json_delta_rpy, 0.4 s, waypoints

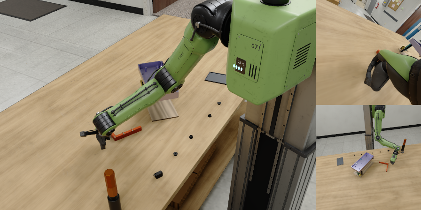R 311 -518 17, 4 -1 -100, -44 -90 -1, 0, tips 18 39 106, 20 52 108, 7 45 66, -10 42 59. Base. Camera 743 429 937, -50 -64 -58, -78 63 -4

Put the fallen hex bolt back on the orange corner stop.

{"arm": {"position": {"x": 11.4, "y": 41.8, "z": 6.5}, "rotation": {"roll": -1.3, "pitch": -4.8, "yaw": -27.8}, "thumb": {"thumb_x": 0.7, "thumb_y": 1.3, "thumb_z": -1.3}, "index": {"index_x": 0.4, "index_y": -2.9, "index_z": -2.0}, "ring": {"ring_x": 0.0, "ring_y": -0.3, "ring_z": 0.2}}}
